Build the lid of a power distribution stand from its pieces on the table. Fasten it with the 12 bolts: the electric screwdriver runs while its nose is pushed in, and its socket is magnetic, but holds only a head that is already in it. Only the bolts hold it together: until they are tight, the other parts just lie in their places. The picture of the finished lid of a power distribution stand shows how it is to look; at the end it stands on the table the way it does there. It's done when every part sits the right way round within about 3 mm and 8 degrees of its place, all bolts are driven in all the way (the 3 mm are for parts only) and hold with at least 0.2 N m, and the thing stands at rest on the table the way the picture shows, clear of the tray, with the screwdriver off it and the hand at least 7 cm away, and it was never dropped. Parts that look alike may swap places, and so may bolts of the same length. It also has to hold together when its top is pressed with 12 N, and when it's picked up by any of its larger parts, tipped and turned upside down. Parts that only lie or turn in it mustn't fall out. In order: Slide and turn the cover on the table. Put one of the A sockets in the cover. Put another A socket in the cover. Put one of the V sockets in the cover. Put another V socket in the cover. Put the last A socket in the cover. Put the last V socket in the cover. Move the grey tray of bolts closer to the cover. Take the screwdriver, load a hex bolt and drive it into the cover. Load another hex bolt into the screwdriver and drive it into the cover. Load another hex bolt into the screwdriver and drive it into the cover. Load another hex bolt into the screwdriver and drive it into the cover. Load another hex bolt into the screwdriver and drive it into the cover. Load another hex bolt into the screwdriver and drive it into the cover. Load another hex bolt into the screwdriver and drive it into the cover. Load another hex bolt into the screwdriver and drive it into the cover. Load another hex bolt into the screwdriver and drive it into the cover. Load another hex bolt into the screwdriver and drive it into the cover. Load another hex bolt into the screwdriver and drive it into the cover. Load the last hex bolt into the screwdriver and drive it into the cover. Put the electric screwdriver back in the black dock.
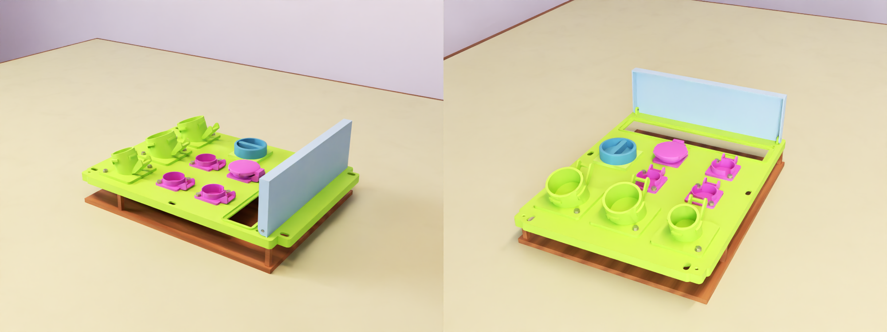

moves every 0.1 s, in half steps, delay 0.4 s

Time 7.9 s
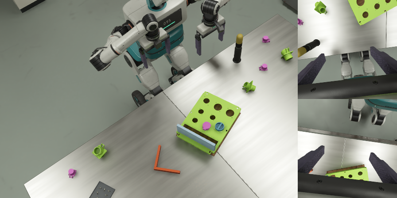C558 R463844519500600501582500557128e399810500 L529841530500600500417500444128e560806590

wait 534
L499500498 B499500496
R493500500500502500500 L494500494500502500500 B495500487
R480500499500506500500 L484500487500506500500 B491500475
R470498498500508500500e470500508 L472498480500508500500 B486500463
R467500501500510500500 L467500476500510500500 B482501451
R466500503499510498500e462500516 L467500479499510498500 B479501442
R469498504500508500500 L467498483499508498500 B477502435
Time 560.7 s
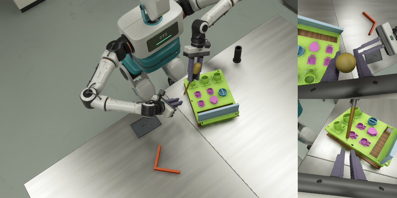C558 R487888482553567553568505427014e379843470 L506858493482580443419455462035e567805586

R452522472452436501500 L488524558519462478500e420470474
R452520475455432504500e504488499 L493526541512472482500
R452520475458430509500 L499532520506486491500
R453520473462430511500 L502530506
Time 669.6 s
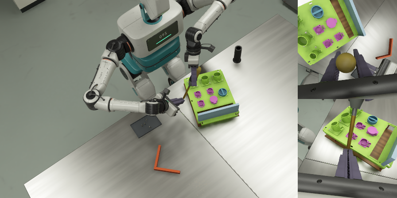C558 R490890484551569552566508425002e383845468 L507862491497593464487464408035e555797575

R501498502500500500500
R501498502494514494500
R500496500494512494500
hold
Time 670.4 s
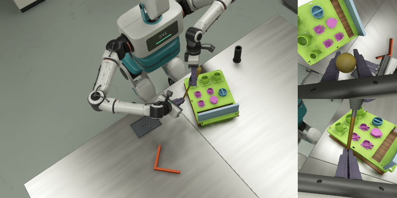C558 R490889484544568559572513431002e389846466 L507862491497593464487464408035e555797575

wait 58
R501500502502500499514
R501500502502500499512
hold
R500498500500500500500
hold
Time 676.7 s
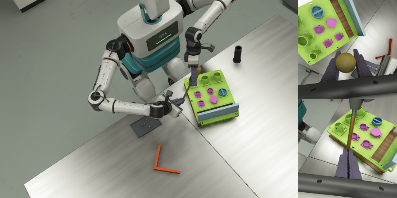C558 R490889484544568559572513431002e389846466 L507862491497593464487464408035e555797575

R493494493 L509490503499502498500
R484486484497498499500 L520480508499504496500
R475490481487488494500e489484502 L537482512503512486500
R465504480473474489500 L552494513507522474500
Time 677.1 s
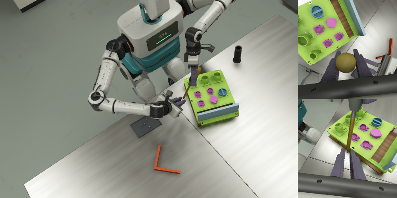C558 R491889484544568559572513432014e389846466 L507863491497593464487464408035e555797575

R453516476459458486500 L562506514509528467500
R445522472450446483500 L566510516513532465500e497506507
R441524470448438484500e480494506 L566510516514534467500
R440526468448434487500 L563512515515534466500
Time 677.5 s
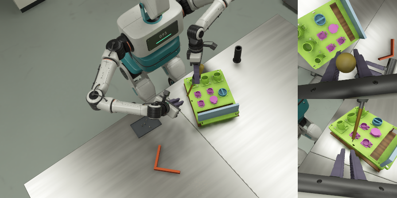C558 R487887481542570557576506436014e387844467 L513860493502594465478466408035e556796577

R441524470450430490500 L555516514513528469500
R438524469455428494500 L542522513512522475500
R439522466458426499500 L526526509509514484500
R439522466461424502500 L508536504
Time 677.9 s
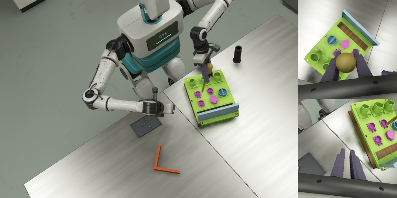C558 R476891475532583546593481469014e383843468 L526862496516594471452482414035e557796578

R440520468465422504500 L499528503
R440520468467422508500e484492508 L498510501500500500500
R447518471472430512500
R457514476479440512497
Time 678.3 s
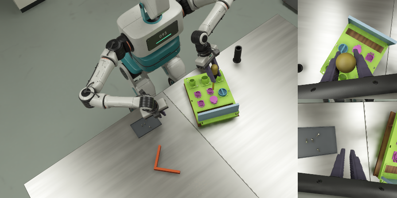C558 R461897467515596525590476537014e379842470 L535868499529593476436500423035e557797577

R471520486487460509500
R484530494493482504500
R493524500
hold
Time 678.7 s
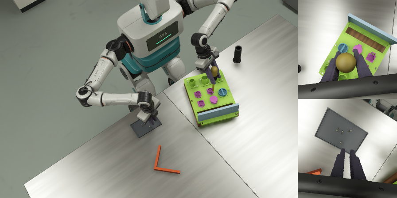C558 R449901461501600506556494582014e375841471 L535871498529592476436500423035e558799576

R500500500500500500500
hold
R500500500
hold
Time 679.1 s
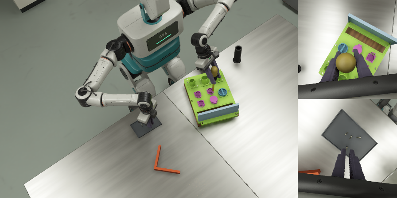C558 R446906459497600502545500589011e374843472 L535871498529592476436500423035e558799576

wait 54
R498502501
R489510502500506500500
R482520505500512500500 L500500500
R483524507500510500500 L500502500
R489524505500508500500 L500504500
R492520503
R498516501500502500489 L500502500
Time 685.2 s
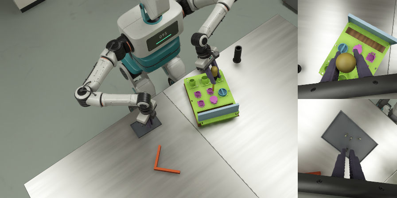C558 R444908460497600502547500588011e373843473 L535871498529593476436500423035e558799576

R500508500 L500502500
L500502500
L500502500
L500500500
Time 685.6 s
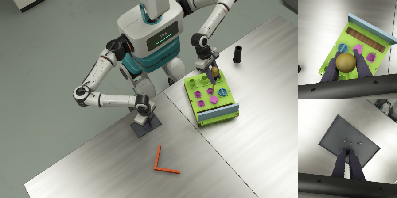C558 R442912461497600502552500586011e370844474 L535872498529593476436500423035e558799576

hold
hold
hold
hold
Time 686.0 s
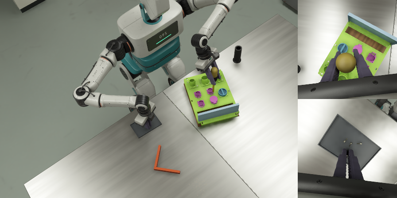C558 R442913460497600502552500585006e370845474 L535873498529593476436500423035e558799576

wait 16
R501498502 L500500500
R503490508500498500500 L500504500
R507486517500494500500 L500510500
R514490532500490500500 L498514501
R517500537500488500500 L500518500
R513510527501492502500 L502514499
R506516513501496502515
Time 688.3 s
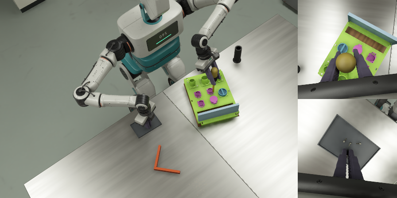C558 R442912461497600502551500586006e370845474 L535873498529593476436500423035e558800576

R502510503502498499508 L503512501
R501504502 L504512502
L501512502
hold
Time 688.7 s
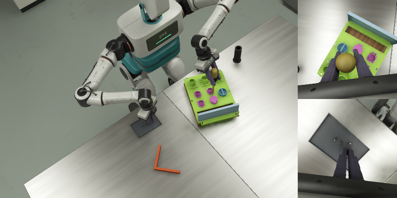C558 R445912468497600502545500589006e372845473 L535874498529593476436500423035e558800575

L497512499
hold
L499512498
R501496497
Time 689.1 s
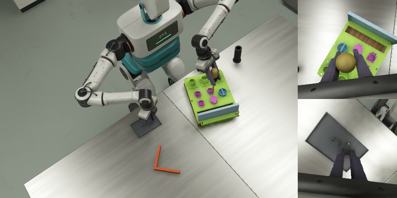C558 R445913469497600502544499590019e372845473 L535874499529593475436499423035e559800576

R502484496499500498500 L501512497
R510476493497500495494 L503512498
R524482489494500492500
R530492484494500487500 L503512501
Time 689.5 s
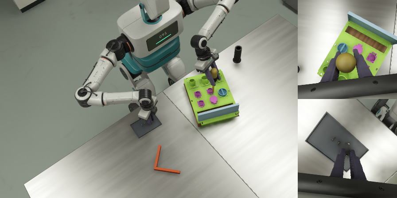C558 R445913469497600502544499590014e372845473 L535874498530592476436500423035e558800575

R519498489 L500512500
hold
R502500499
hold
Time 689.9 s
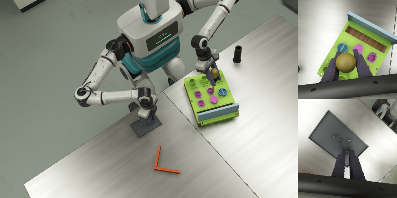C558 R447910468500600500544500590011e372844473 L535875498529593476436500423035e558800575

hold
hold
hold
hold
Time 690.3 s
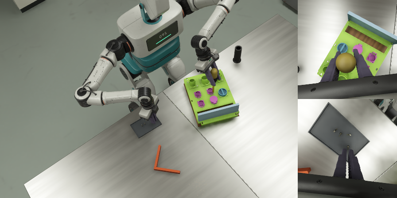C558 R450909466504600498544500590006e372844473 L535875498529593476436500423035e558800575

hold
L500510500
hold
hold
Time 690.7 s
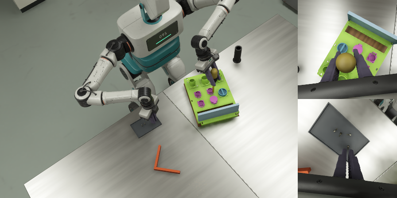C558 R450909466504600498544500590006e372844473 L535875498529593476436500423035e558800575

hold
hold
hold
hold
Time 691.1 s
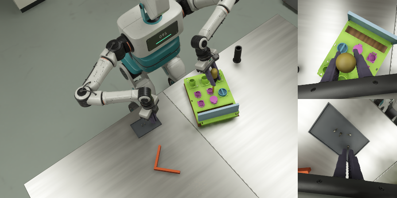C558 R450909466504600498544500590006e372844473 L535875498529592476436500423035e558800575

hold
hold
hold
L500510500
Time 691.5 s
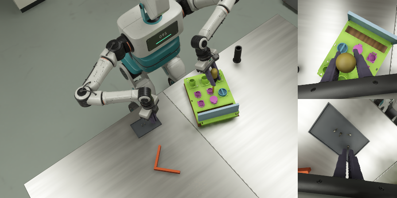C558 R450909466504600498544500590006e372844473 L535875498529592476436500423035e558800575

hold
hold
L500510500
hold
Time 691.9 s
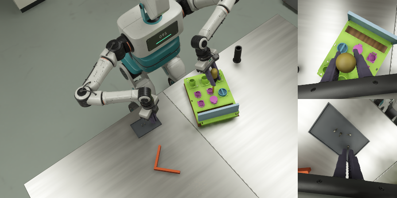C558 R450909466504600498544500590006e372844473 L535875498529592476436500423035e558800575

hold
hold
L500512500
hold
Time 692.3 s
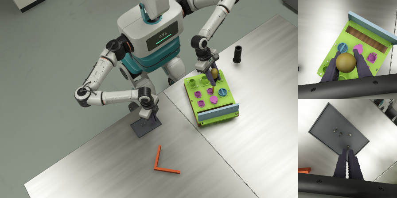C558 R450909466504600498544500590006e372844473 L535875498530592476437500423035e558800575

hold
hold
hold
hold
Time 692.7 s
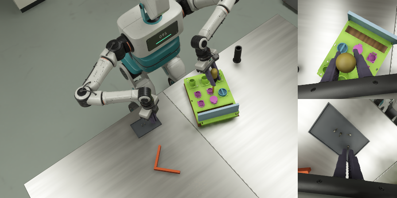C558 R450909466504600498544500590006e372844473 L535875498529592476436500423035e558801575

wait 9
R500506500 L502508499
R498516501500496500500 L503500501500496500500
R498520501500494500500 L501496502500492500500
R500518500 L500498500e490492499
R502512499500498500494e500496500 L500498500500496500500
L500494500e497496502
Re498496501 L500492500
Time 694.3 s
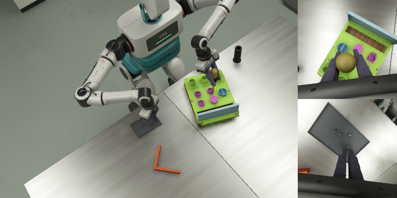C558 R450910466504600498544500590006e372845473 L535875498529593476436500423035e558800575

L500490500e501502504
Re498496501
Le499506503
Re498494501
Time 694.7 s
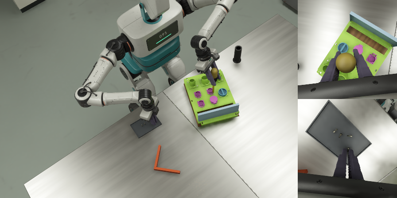C558 R450913466504600498541500591006e372845473 L535874498530593477440500420035e557799575

Le498506504
Re498492501
Le499508503
Re498494501
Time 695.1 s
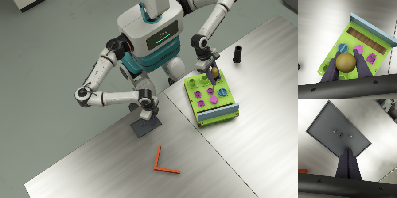C558 R450913466504600498541500591001e372846473 L536873498530592477440500420035e557798575

Le499506503
Re498494501
Le498506504
R500502500e498492501
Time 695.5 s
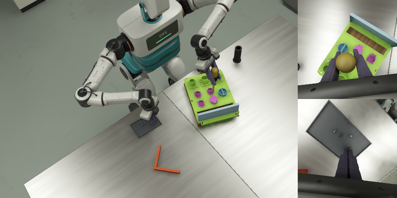C558 R450913466504600499541500591002e372846473 L536873498530592477440500420035e557798575

Le499508503
Re498494501
Le498508504
Re498494501
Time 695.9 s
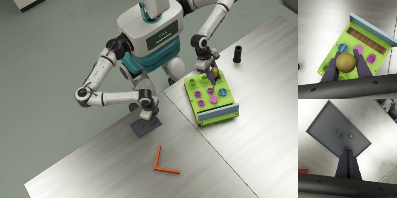C558 R450913466504600498541500591002e372846473 L535873498530592477440500420035e557798575

Le498506504
Re498492501
Le498508504
Re498494501
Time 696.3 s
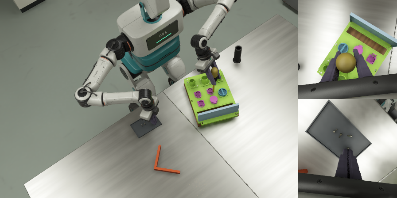C558 R450913466504600498541500591002e372846473 L535873498530593477440500420035e557798575

Le498508504
Re498494501
Le498508504
Re498492501
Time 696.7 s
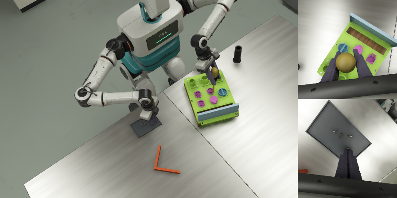C558 R450913466504600498541500591002e372846473 L535873498530592477440500420035e557798575

Le498508504
Re498494501
Le498506504
Re498494501
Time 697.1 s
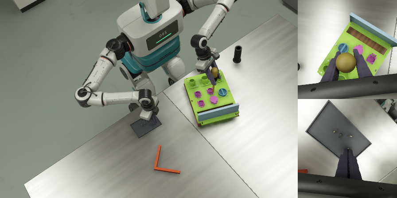C558 R450913466504600498541500591002e372846473 L536873498530592477440500420035e557798575

Le498508504
Re498492501
hold
hold
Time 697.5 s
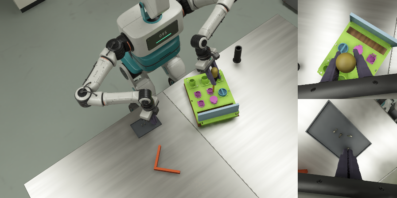C558 R450913466504600498541500591002e372846473 L535873498530592477440500420035e557798575

hold
L500498500
hold
hold
